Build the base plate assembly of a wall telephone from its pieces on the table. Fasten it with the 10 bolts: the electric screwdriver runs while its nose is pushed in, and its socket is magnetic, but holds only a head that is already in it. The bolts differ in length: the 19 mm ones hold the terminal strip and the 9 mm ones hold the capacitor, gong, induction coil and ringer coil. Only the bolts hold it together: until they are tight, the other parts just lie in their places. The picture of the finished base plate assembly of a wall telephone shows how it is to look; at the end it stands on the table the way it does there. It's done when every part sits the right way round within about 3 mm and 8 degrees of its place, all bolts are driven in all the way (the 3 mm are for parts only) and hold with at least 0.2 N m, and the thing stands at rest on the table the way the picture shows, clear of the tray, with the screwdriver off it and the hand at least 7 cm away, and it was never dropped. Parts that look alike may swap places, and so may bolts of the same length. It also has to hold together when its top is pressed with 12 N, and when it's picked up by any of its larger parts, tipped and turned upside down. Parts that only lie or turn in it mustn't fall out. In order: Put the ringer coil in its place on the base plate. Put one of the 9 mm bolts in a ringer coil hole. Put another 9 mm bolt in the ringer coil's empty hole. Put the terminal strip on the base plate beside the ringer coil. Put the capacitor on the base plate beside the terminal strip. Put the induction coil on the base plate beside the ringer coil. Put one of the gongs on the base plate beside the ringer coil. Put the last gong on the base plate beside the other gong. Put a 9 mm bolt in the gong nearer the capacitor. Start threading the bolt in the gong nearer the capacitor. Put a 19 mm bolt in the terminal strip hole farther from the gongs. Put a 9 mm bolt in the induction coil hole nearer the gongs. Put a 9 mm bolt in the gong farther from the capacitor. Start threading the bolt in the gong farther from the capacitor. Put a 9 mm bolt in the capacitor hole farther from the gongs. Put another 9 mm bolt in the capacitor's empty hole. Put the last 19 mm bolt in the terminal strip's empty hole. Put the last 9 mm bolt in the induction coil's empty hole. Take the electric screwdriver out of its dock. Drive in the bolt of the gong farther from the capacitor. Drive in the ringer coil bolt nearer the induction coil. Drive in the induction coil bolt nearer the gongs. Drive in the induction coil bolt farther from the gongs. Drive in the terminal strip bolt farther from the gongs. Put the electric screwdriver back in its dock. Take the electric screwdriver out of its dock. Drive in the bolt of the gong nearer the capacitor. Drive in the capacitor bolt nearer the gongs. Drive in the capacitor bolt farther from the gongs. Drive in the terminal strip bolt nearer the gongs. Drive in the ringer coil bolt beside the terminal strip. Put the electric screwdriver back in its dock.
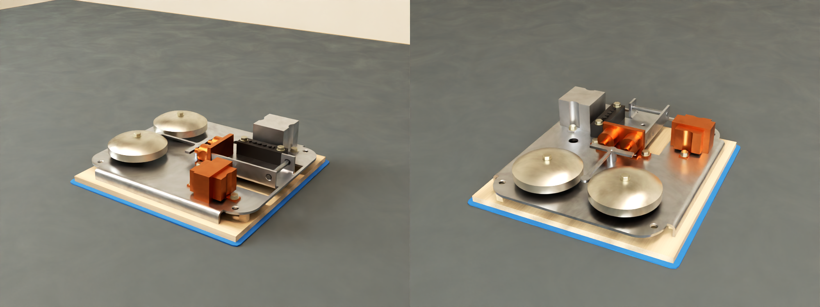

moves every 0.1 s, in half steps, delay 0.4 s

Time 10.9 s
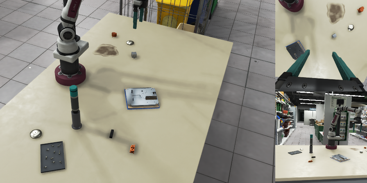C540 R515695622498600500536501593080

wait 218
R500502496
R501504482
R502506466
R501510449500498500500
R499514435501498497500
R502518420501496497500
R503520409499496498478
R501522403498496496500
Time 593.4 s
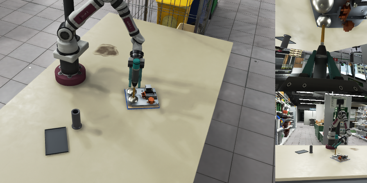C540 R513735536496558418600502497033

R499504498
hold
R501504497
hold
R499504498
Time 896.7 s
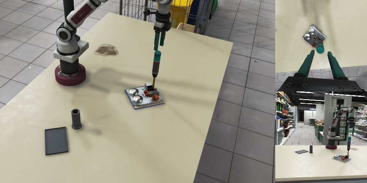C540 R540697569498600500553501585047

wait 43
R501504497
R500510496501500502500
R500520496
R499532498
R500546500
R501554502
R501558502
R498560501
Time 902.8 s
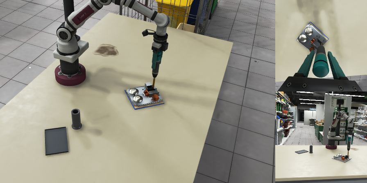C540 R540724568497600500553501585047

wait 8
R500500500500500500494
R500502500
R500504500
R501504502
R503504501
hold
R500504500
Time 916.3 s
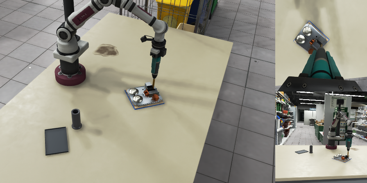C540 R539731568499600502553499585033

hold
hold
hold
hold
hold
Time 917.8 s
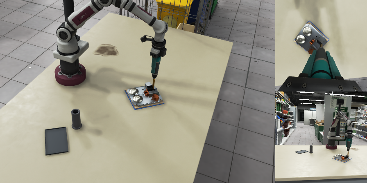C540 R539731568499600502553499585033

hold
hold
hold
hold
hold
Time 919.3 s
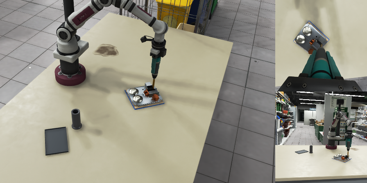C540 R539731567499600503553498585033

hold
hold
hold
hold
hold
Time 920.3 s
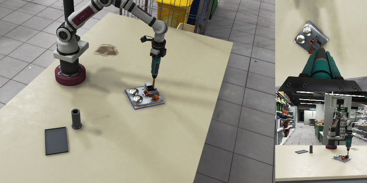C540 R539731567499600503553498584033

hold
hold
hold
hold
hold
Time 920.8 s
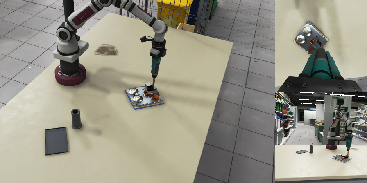C540 R539731567499600503553498584033

hold
hold
hold
hold
hold
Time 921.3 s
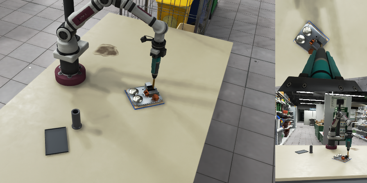C540 R539731567499600503553498585033

hold
hold
hold
hold
hold
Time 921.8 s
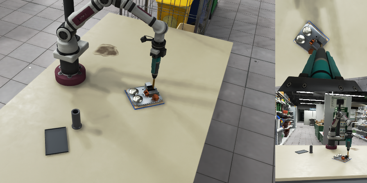C540 R539731567499600503554498584033

hold
hold
hold
hold
hold
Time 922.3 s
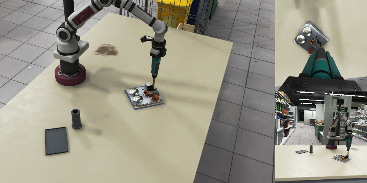C540 R539731567499600503553498585033

hold
R501520497509498491500
R499520498513498490500
R500522500
hold
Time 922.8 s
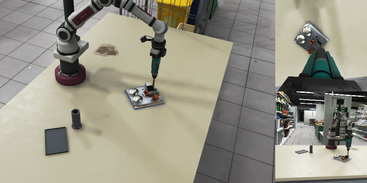C540 R539731567499600503553498584033

hold
hold
hold
hold
hold
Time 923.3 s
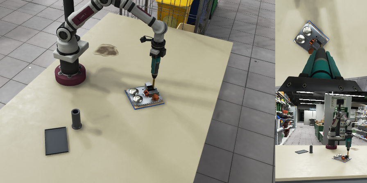C540 R539731567500600503553497585033

hold
hold
hold
hold
hold
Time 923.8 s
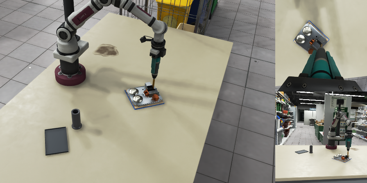C540 R539731567500600503553497585033

hold
hold
hold
hold
hold
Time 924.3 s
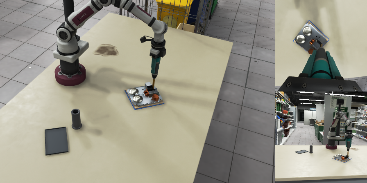C540 R539731567500600503553497585033

hold
hold
hold
hold
hold
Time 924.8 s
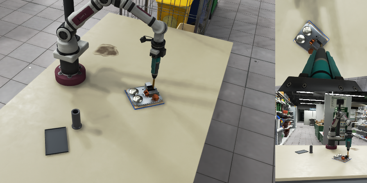C540 R539731567500600503553497585033

hold
hold
hold
R500522500514500492500
R500524500517500490500
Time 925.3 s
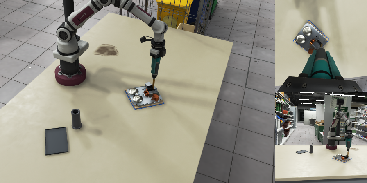C540 R539731567500600503553497585033

R500524500519500489500
hold
hold
hold
hold
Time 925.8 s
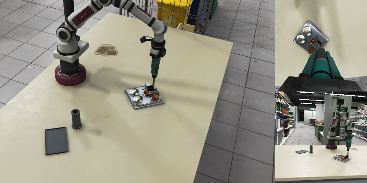C540 R539731567500600503553497585033

hold
hold
hold
hold
hold
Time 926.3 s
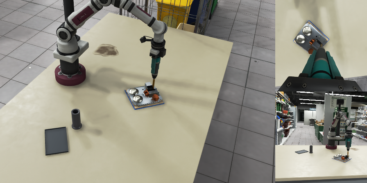C540 R539731567500600504553497584033

hold
hold
hold
hold
hold
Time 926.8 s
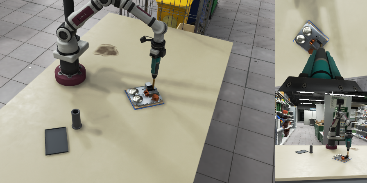C540 R539731567500600504553497585033

hold
hold
hold
hold
hold
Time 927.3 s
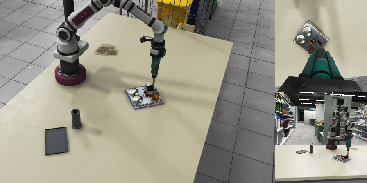C540 R539731567500600504553497585033

hold
hold
hold
hold
hold
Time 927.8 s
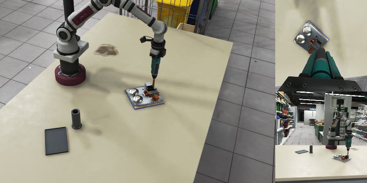C540 R539731567500600504553497585033

hold
hold
hold
hold
hold
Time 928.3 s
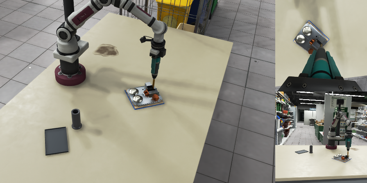C540 R539731567500600504553497584033

hold
hold
hold
hold
hold
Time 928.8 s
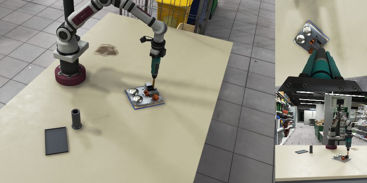C540 R539731567500600504553497585033

hold
hold
hold
hold
hold
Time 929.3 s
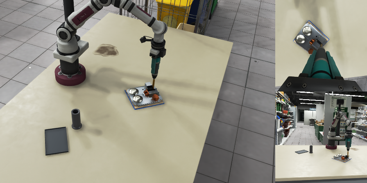C540 R539731567500600504553497585033

hold
hold
hold
hold
hold
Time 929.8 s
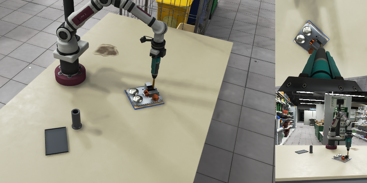C540 R539731567500600504553497585033

hold
hold
hold
hold
hold
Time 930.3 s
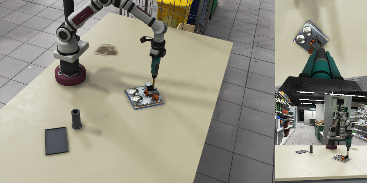C540 R539731567500600504553497584033

hold
hold
hold
hold
hold
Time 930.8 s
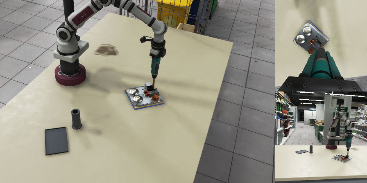C540 R539731567500600504553497585033

hold
hold
hold
hold
hold
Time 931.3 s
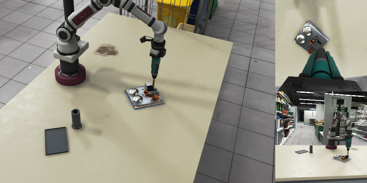C540 R539731567500600504553497585033

hold
hold
hold
hold
hold
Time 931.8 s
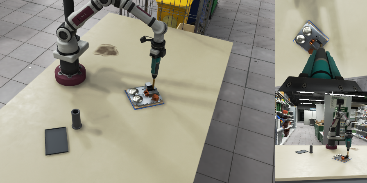C540 R539731567500600503553497585033

hold
hold
hold
hold
hold
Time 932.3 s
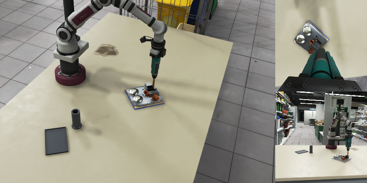C540 R539731567500600503553497584033

hold
hold
hold
hold
hold
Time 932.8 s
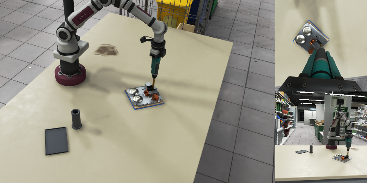C540 R539731567500600504553497584033

hold
hold
hold
hold
hold
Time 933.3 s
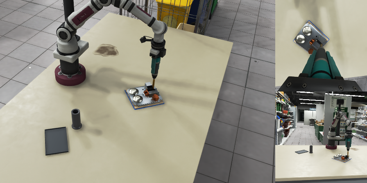C540 R539731567500600503553497585033

hold
hold
hold
hold
hold
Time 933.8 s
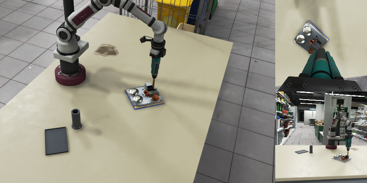C540 R539731567500600503553497585033

hold
hold
hold
hold
hold
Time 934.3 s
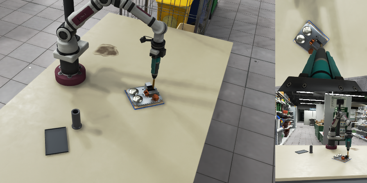C540 R539731567500600503553497585033

hold
hold
hold
hold
hold
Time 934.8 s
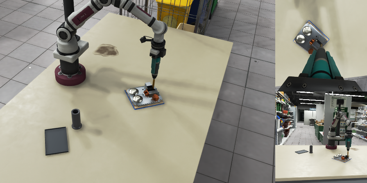C540 R539731567500600503553497585033

hold
hold
hold
hold
hold
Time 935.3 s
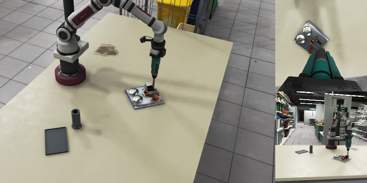C540 R539731567500600503553497585033

hold
hold
hold
hold
hold
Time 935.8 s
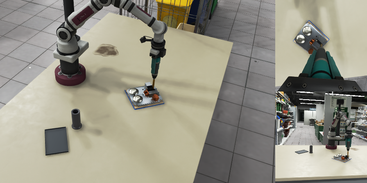C540 R539731567500600503553497585033

hold
hold
hold
hold
hold
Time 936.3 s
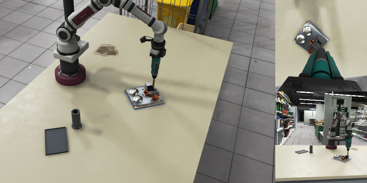C540 R539731567500600503553497585033

hold
hold
hold
hold
hold
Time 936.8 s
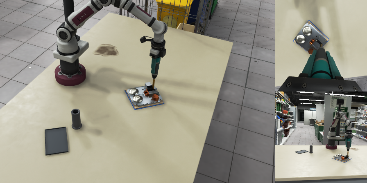C540 R539731567500600504553497585033

hold
hold
hold
hold
hold
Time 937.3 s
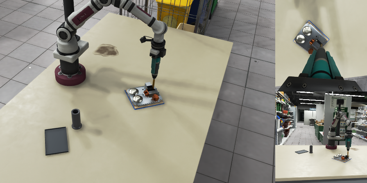C540 R539731567500600503553497584033

hold
hold
hold
hold
hold
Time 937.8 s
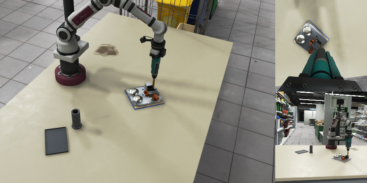C540 R539731567500600503553497585033

hold
hold
hold
hold
hold
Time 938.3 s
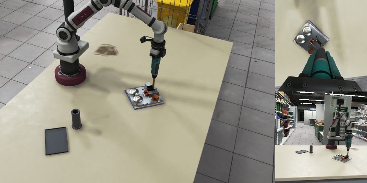C540 R539731567500600503553497585033

hold
hold
hold
hold
hold
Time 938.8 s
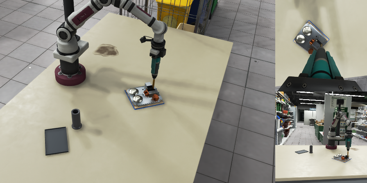C540 R539731567500600503553497585033

hold
hold
hold
hold
hold
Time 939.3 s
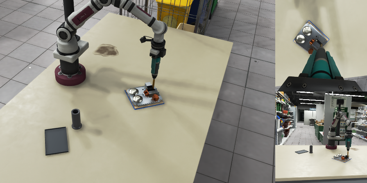C540 R539731567500600503553497584033

hold
hold
hold
hold
hold
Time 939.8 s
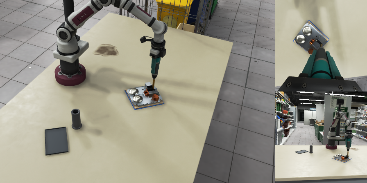C540 R539731567500600503553497585033

hold
hold
hold
hold
hold
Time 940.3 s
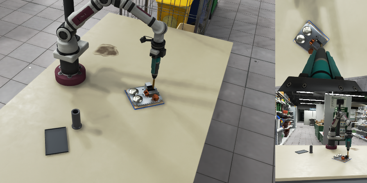C540 R539731567500600503553497585033

hold
hold
hold
hold
hold
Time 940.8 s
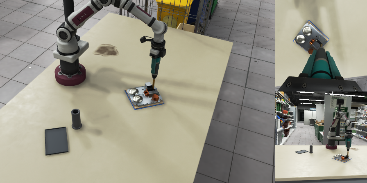C540 R539731567500600503553497585033

hold
hold
hold
hold
hold
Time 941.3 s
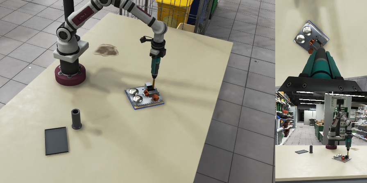C540 R539731567500600503553497585033

hold
hold
hold
hold
hold
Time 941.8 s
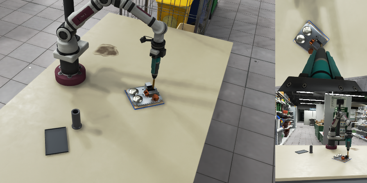C540 R539731567500600503553497585033

hold
hold
hold
hold
hold
